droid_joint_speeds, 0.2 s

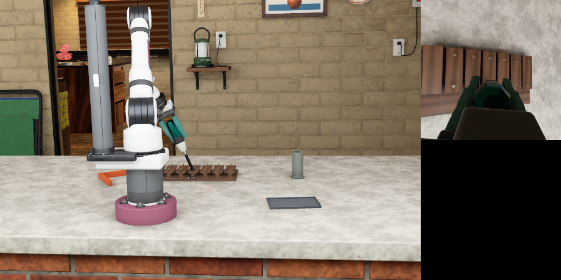R joints -11 27 114 -65 38 47, 450 -21 144, 38 -38 -84, -6 -92 39, 33. Camera -1460 -347 487, 98 11 -18, 11 -99 -2

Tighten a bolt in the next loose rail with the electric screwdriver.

[-0.03, -0.08, -0.04, 0.06, 0.11, -0.15, 1.00]
